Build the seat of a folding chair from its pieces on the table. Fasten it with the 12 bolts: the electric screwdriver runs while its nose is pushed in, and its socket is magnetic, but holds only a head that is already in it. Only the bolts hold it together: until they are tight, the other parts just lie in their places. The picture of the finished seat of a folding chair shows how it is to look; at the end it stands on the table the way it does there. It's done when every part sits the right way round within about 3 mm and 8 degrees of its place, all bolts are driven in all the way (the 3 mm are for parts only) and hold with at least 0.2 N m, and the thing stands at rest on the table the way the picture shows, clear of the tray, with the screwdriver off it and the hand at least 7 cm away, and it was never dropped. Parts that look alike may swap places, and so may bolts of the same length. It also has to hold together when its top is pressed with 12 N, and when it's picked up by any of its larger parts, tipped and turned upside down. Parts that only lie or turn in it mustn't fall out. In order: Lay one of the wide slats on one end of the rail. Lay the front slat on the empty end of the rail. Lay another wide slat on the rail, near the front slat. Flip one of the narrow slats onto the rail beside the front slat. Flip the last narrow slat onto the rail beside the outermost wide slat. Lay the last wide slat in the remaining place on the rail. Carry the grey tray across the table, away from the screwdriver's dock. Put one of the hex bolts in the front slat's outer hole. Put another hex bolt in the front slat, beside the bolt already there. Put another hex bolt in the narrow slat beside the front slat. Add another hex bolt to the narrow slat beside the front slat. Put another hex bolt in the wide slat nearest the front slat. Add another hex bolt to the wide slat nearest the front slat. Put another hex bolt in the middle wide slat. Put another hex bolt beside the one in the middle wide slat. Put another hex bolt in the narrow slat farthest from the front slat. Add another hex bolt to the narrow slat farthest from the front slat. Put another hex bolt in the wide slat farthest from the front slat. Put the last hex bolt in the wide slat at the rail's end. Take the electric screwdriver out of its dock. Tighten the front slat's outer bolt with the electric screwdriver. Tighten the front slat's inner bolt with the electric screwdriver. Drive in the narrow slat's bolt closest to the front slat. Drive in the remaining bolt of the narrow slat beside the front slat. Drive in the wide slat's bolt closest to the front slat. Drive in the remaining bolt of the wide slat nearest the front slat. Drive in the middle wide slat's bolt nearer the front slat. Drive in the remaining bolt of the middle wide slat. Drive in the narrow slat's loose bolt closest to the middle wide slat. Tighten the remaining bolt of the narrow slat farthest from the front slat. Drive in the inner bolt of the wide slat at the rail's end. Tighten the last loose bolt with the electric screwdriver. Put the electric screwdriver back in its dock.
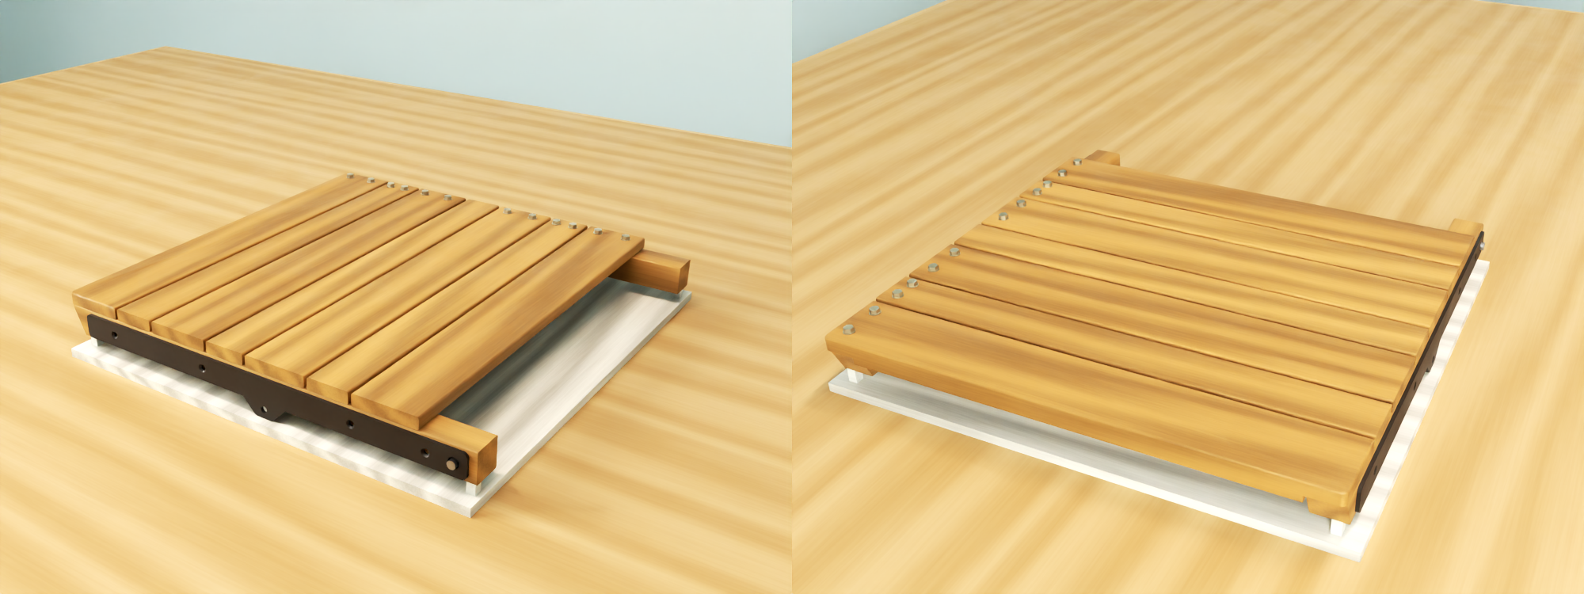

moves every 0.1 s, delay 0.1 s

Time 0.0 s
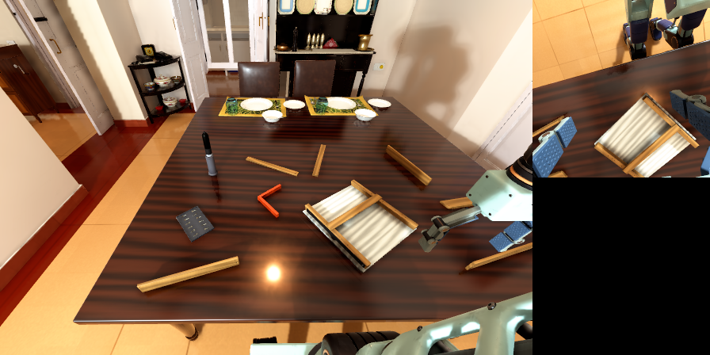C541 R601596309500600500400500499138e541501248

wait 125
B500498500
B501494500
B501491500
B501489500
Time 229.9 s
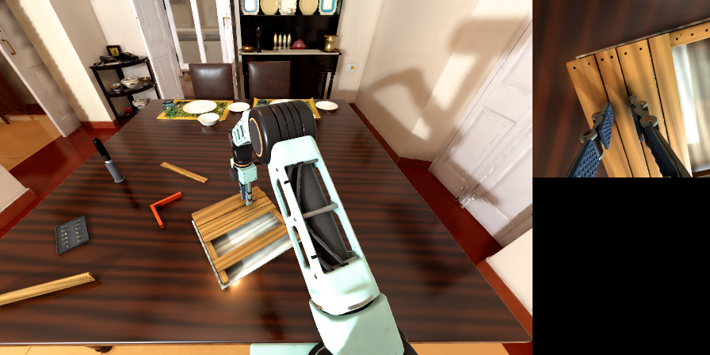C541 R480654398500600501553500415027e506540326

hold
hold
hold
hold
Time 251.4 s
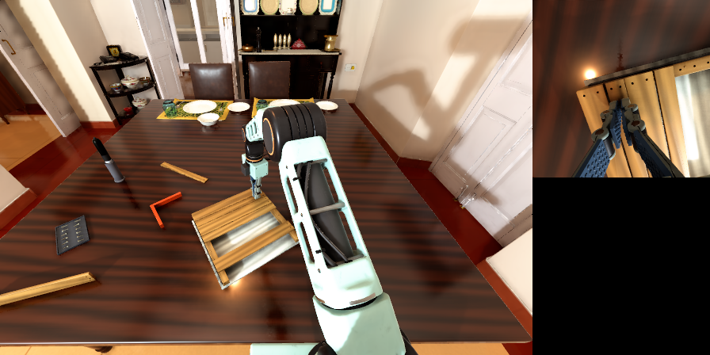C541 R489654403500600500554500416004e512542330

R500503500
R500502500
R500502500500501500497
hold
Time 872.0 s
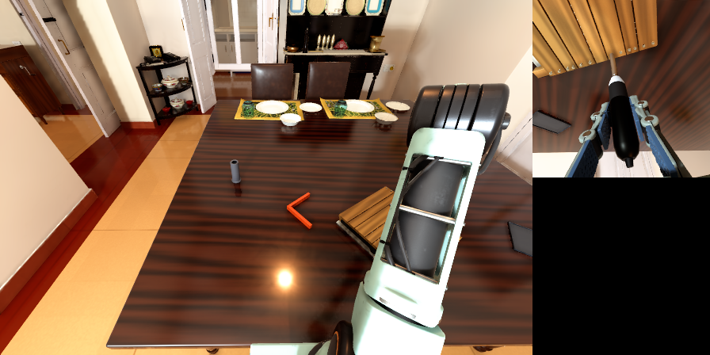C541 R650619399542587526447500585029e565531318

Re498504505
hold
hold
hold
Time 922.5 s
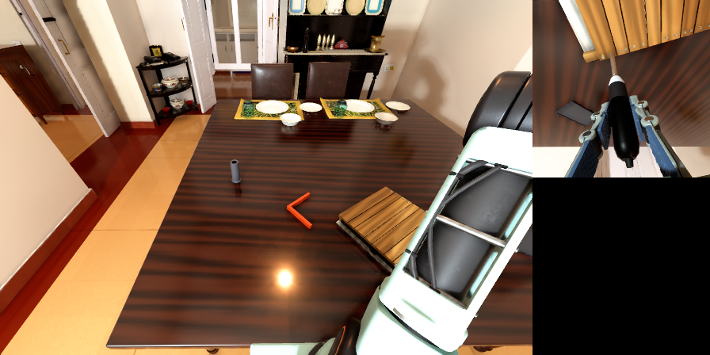C541 R668617371542587526447500585029e573524304

R500513500
hold
hold
hold
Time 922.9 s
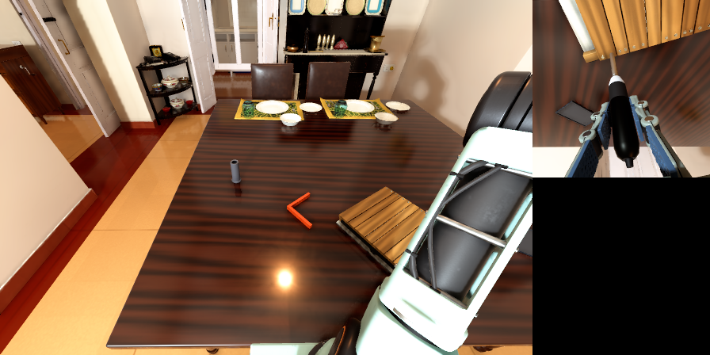C541 R668617371542587526447500585029e573524304

hold
hold
R500513501
hold
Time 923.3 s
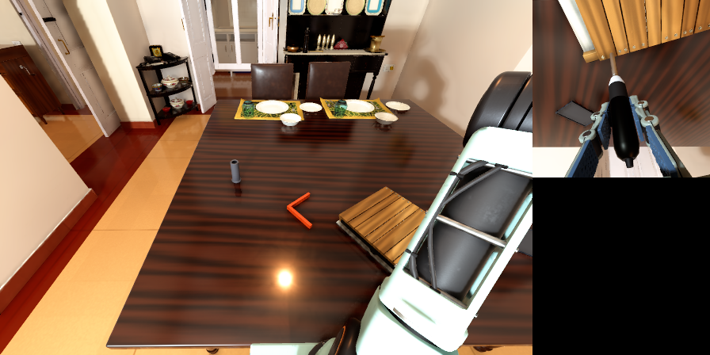C541 R668617371542587526447500585029e573524304

hold
R500513500
hold
hold
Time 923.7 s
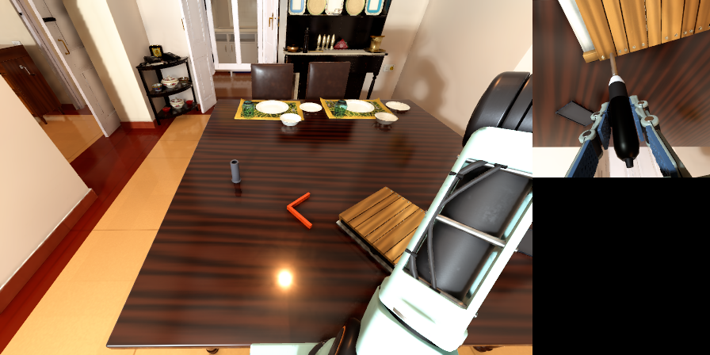C541 R668618371542587526447500585029e573524304

hold
hold
R500513500
hold
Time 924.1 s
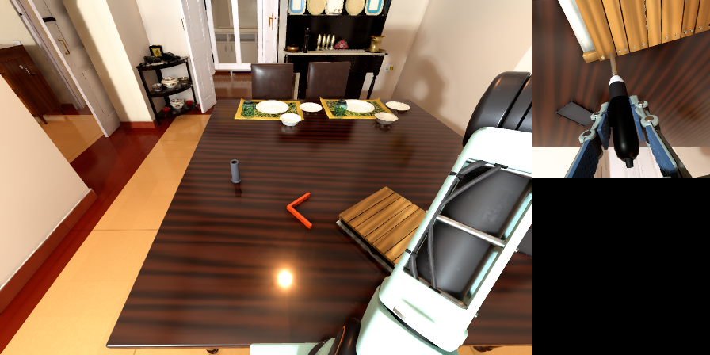C541 R668618371542587526447500585029e573524304

R500513501
R500514501
hold
R500513500
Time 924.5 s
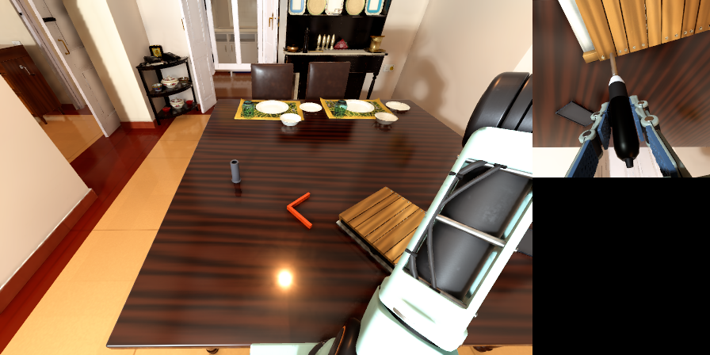C541 R668618371542587526447500585029e573524304

hold
hold
hold
R500514501
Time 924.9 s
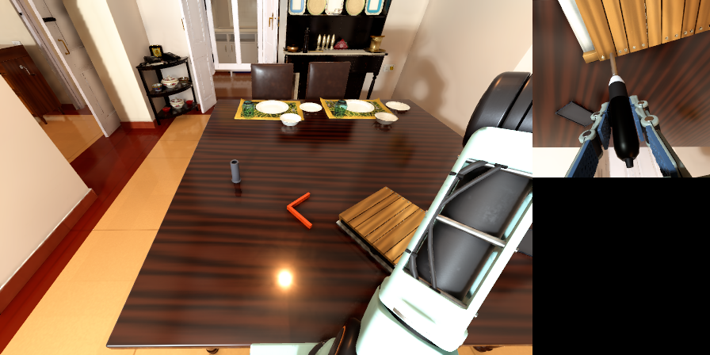C541 R668618371542587526447500585029e573524304

hold
R500513500
hold
R500513500
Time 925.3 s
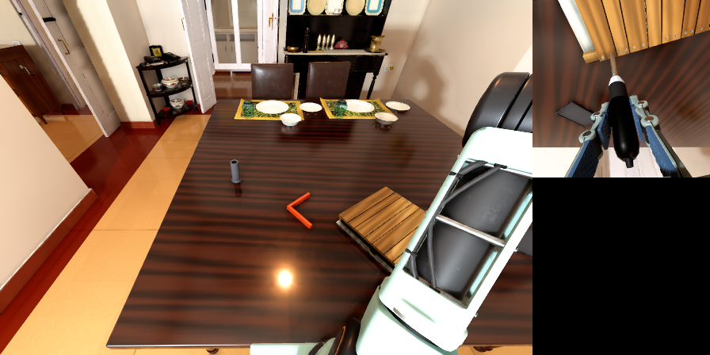C541 R668618371542587526447500585029e573524304

hold
hold
R500514501
hold
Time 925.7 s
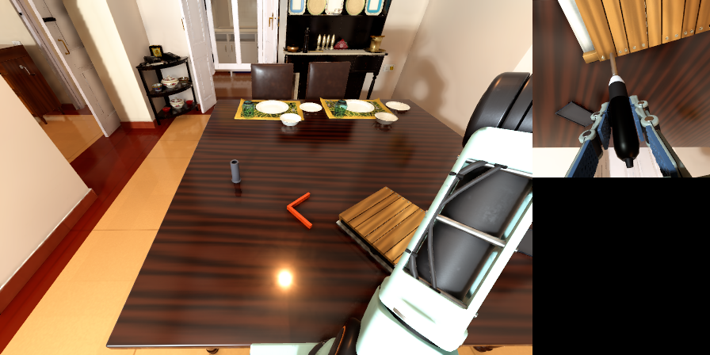C541 R668618371542587526447500585029e573524304

R500513500
R500513500
hold
hold
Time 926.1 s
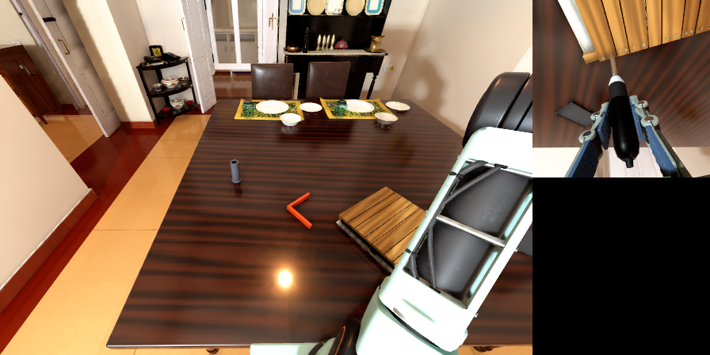C541 R668618371542587526447500585029e573524304

hold
R500513500
hold
R500514501
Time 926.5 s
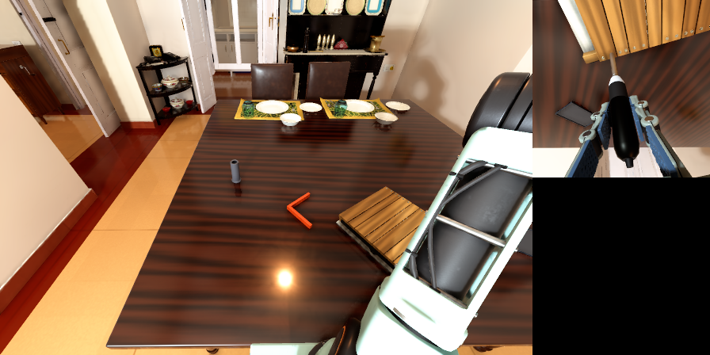C541 R668618371542587526447500585029e573524304

hold
hold
R500513500
hold
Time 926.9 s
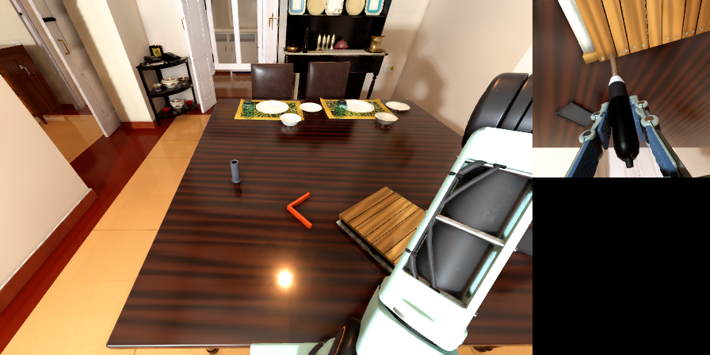C541 R668619371541587526446500584029e574524304

hold
hold
hold
hold
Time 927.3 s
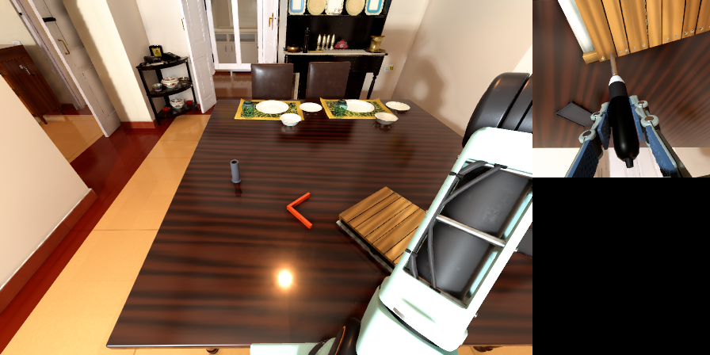C541 R668619371542587526447500585029e574524304

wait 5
R500512500
R500505500
R500497500
R500491500
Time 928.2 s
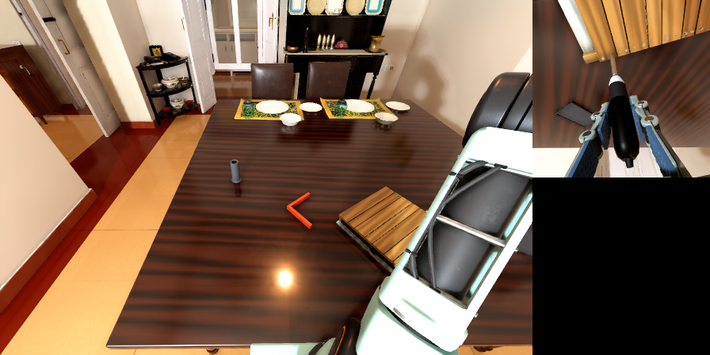C541 R667618370541587526447500585029e573523304

R501490498
R504489493
R506495489
R506501490
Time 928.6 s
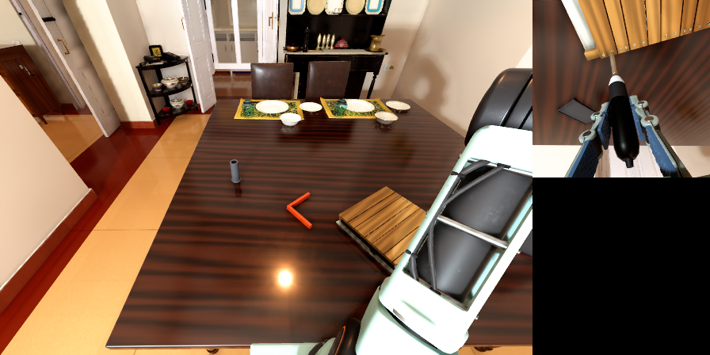C541 R668615369542587526447500585029e572523302

R504502492
R502501495
R501500498
hold
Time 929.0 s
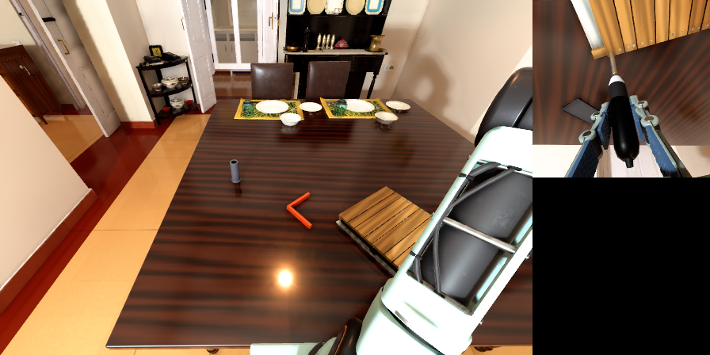C541 R670615365541587526447500585029e573522301

hold
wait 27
R500500500
R500501500
R500504500
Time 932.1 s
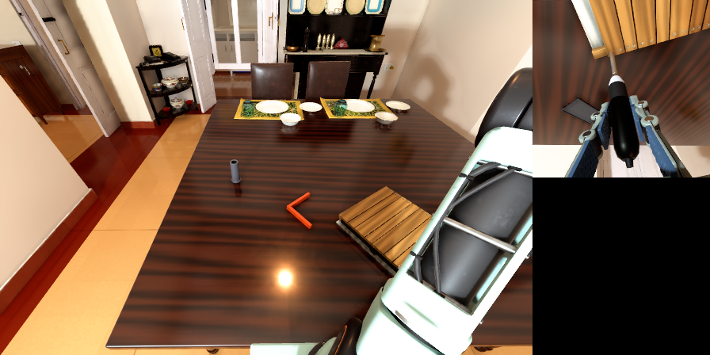C541 R670616366541587526447500585029e574522301

R499508500
R499509499
R500511500
R500510500
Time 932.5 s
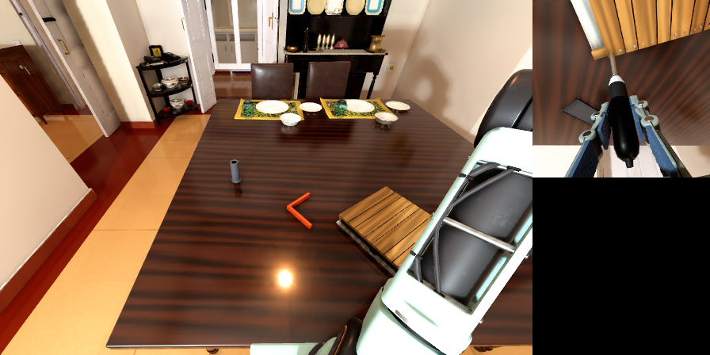C541 R671617366542587526447500585029e574523301

R500510500
R500511500
R500512500
hold
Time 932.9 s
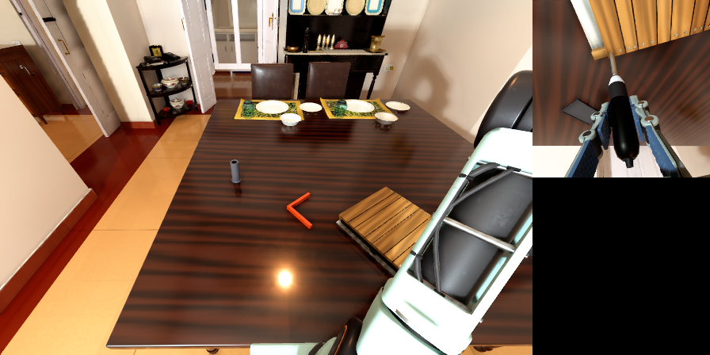C541 R671617366542587526447500585029e575523302

hold
R500512500
hold
R500513500
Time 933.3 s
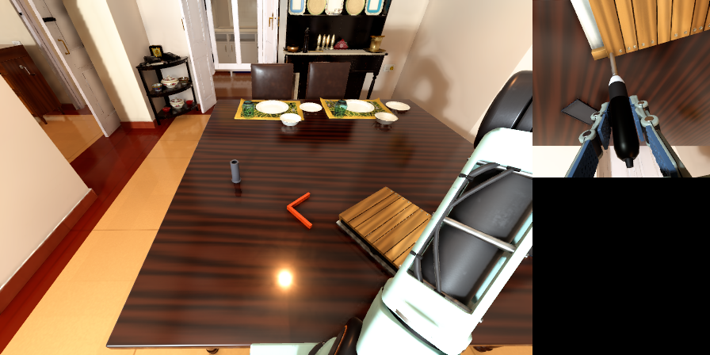C541 R671617366542587526447500585029e575523302

hold
hold
hold
hold
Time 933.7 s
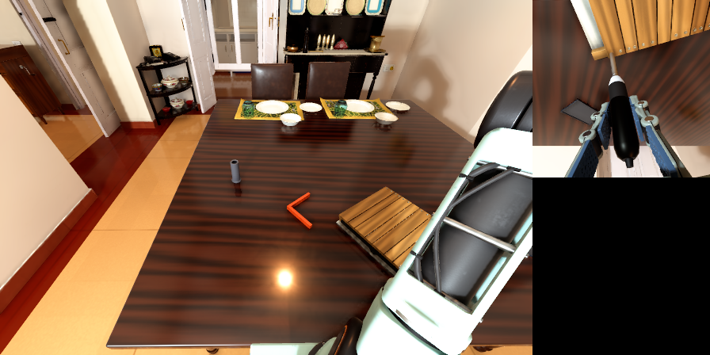C541 R671618366542587526447500585029e575523302

hold
hold
hold
R500513500
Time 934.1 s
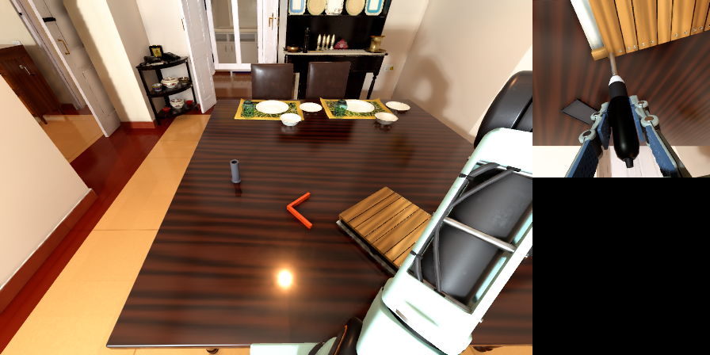C541 R671618366542587526447500585029e575523302

hold
hold
hold
hold
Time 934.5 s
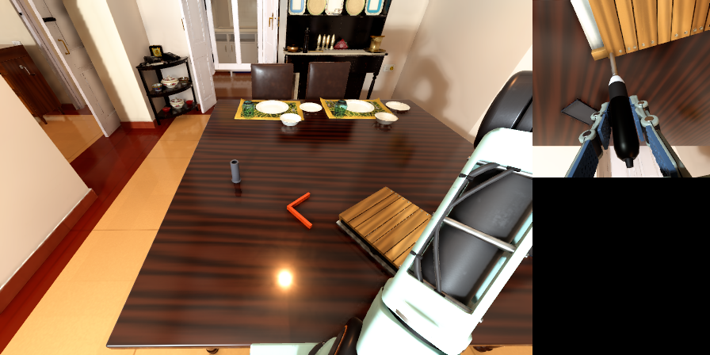C541 R671618366542587526447500585029e575523302

hold
hold
R500513500
hold
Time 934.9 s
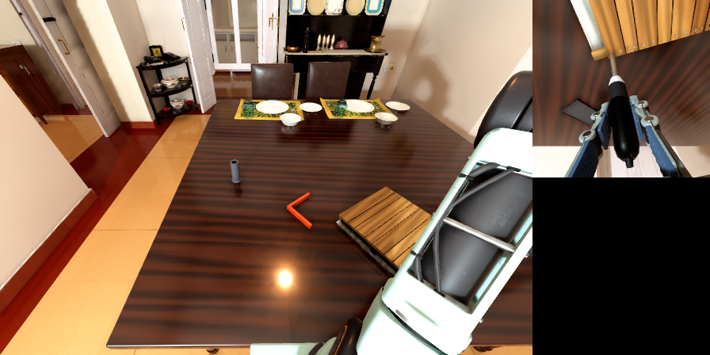C541 R671618366542587526447500585029e575523302

hold
hold
R500513500
hold
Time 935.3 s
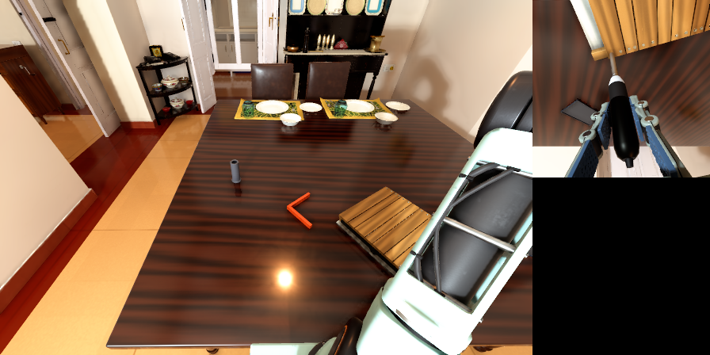C541 R671618366542587526447500585029e575523302

hold
hold
hold
R500513500
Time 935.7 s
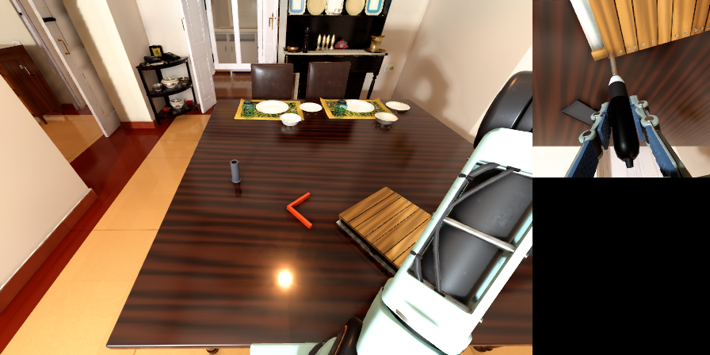C541 R671618366542587526447500585029e575523302

hold
hold
hold
hold
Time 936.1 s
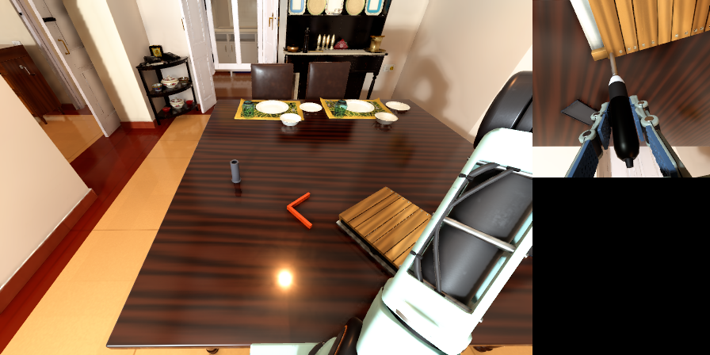C541 R671618366542587526447500585029e575523302

hold
hold
R500513500
hold
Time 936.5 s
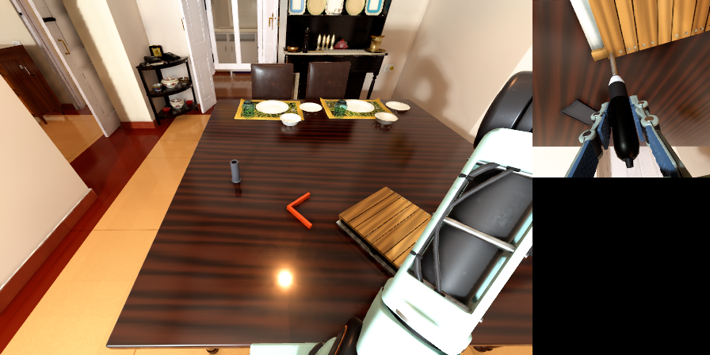C541 R671618366542587526447500585029e575523302

hold
hold
hold
hold
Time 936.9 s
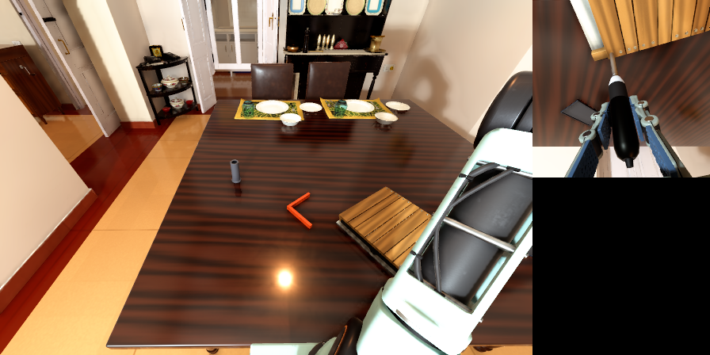C541 R671619366542587526447500585029e575523302

hold
hold
hold
R500513500
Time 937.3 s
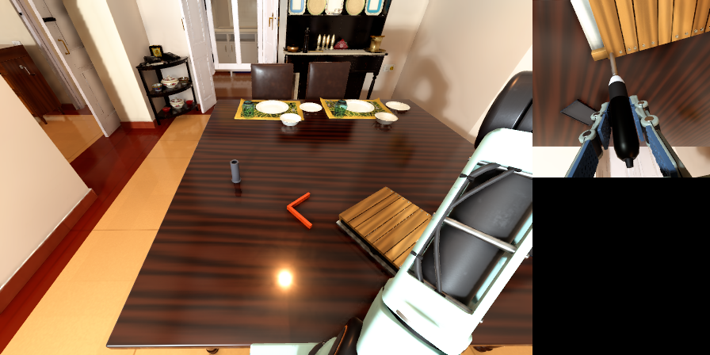C541 R671619366542587526447500585029e575523302

hold
hold
hold
hold
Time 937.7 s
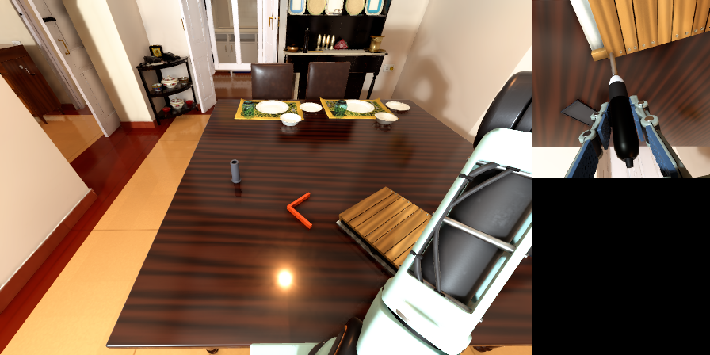C541 R671619366542587526447500585029e575523302

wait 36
R500508500
R500498500
R497489501
R492483502
R482479507
